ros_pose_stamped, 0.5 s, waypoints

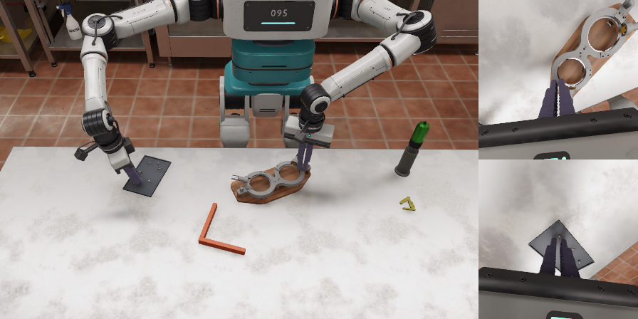R 454 -436 24, -8 20 -98, -92 -39 0, 9. L 446 73 69, 0 0 -100, -34 -94 0, 5. Base. Camera 1245 -138 984, -67 2 -74, 2 100 0
right_pose: {position: {x: 0.4537, y: -0.4359, z: 0.0244}, orientation: {x: -0.828, y: 0.551, z: 0.089, w: 0.059}}
right_gripper: {position: 0.0090}
left_pose: {position: {x: 0.4459, y: 0.0727, z: 0.0685}, orientation: {x: 0.985, y: -0.173, z: -0.002, w: 0.001}}
left_gripper: {position: 0.0050}
base: {forward: 0.0000, left: 0.0000, turn_left: 0.000}

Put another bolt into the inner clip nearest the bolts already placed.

right_pose: {position: {x: 0.4535, y: -0.4356, z: 0.0165}, orientation: {x: -0.828, y: 0.550, z: 0.089, w: 0.059}}
right_gripper: {position: 0.0095}
left_pose: {position: {x: 0.4458, y: 0.0737, z: 0.0640}, orientation: {x: 0.994, y: -0.107, z: 0.002, w: 0.001}}
left_gripper: {position: 0.0059}
